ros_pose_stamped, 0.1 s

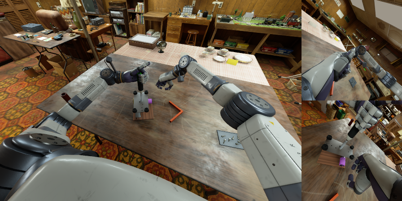R 622 140 172, 0 0 -100, -9 100 0, 7, tips 18 31 106, 18 63 108, 6 44 74, -10 40 66, -21 39 60. L 514 196 317, -26 -97 -3, -97 26 -2, 0, tips 66 -95 79, 22 -35 64, 5 -34 67, -11 -33 67, -28 -42 74. Base. Head 22 49. Camera 121 28 650, 60 24 -76, 37 -93 0
right_pose: {position: {x: 0.6216, y: 0.1395, z: 0.1724}, orientation: {x: -0.044, y: 0.999, z: 0.001, w: 0.002}}
right_gripper: {position: 0.0068}
right_thumb: {thumb_x: 0.0177, thumb_y: 0.0314, thumb_z: 0.1063}
right_index: {index_x: 0.0181, index_y: 0.0630, index_z: 0.1080}
right_middle: {middle_x: 0.0065, middle_y: 0.0435, middle_z: 0.0737}
right_ring: {ring_x: -0.0101, ring_y: 0.0399, ring_z: 0.0665}
right_little: {little_x: -0.0211, little_y: 0.0389, little_z: 0.0597}
left_pose: {position: {x: 0.5141, y: 0.1962, z: 0.3171}, orientation: {x: 0.431, y: -0.573, z: 0.429, w: 0.550}}
left_gripper: {position: 0.0000}
left_thumb: {thumb_x: 0.0656, thumb_y: -0.0951, thumb_z: 0.0794}
left_index: {index_x: 0.0221, index_y: -0.0353, index_z: 0.0644}
left_middle: {middle_x: 0.0049, middle_y: -0.0336, middle_z: 0.0672}
left_ring: {ring_x: -0.0111, ring_y: -0.0330, ring_z: 0.0671}
left_little: {little_x: -0.0284, little_y: -0.0418, little_z: 0.0735}
base: {forward: 0.0000, left: 0.0000, turn_left: 0.000}
head: {pan: 0.384, tilt: 0.862}

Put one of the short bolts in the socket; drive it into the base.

right_pose: {position: {x: 0.6221, y: 0.1399, z: 0.1721}, orientation: {x: -0.044, y: 0.999, z: 0.000, w: 0.001}}
right_gripper: {position: 0.0071}
right_thumb: {thumb_x: 0.0177, thumb_y: 0.0310, thumb_z: 0.1071}
right_index: {index_x: 0.0183, index_y: 0.0637, index_z: 0.1080}
right_middle: {middle_x: 0.0065, middle_y: 0.0436, middle_z: 0.0736}
right_ring: {ring_x: -0.0101, ring_y: 0.0398, ring_z: 0.0665}
right_little: {little_x: -0.0210, little_y: 0.0389, little_z: 0.0597}
left_pose: {position: {x: 0.5150, y: 0.1965, z: 0.3131}, orientation: {x: 0.431, y: -0.572, z: 0.429, w: 0.551}}
left_thumb: {thumb_x: 0.0641, thumb_y: -0.0960, thumb_z: 0.0796}
left_index: {index_x: 0.0220, index_y: -0.0387, index_z: 0.0591}
left_middle: {middle_x: 0.0048, middle_y: -0.0378, middle_z: 0.0606}
left_ring: {ring_x: -0.0113, ring_y: -0.0355, ring_z: 0.0617}
left_little: {little_x: -0.0285, little_y: -0.0415, little_z: 0.0718}
head: {pan: 0.382, tilt: 0.862}
